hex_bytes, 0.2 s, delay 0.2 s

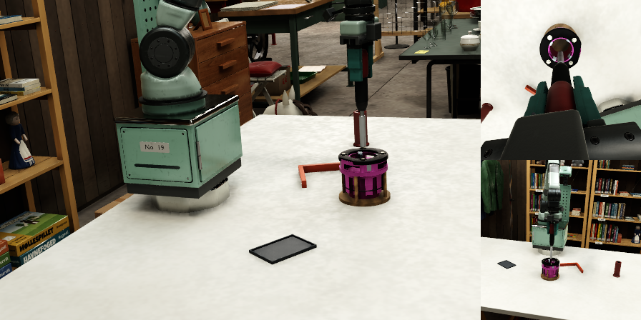R 248 306 1606, 0 100 0, -62 0 -79, 34. Camera 603, -2 29 96, 100 8 0

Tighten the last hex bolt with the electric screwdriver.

7CE79C7F5800800800FFF
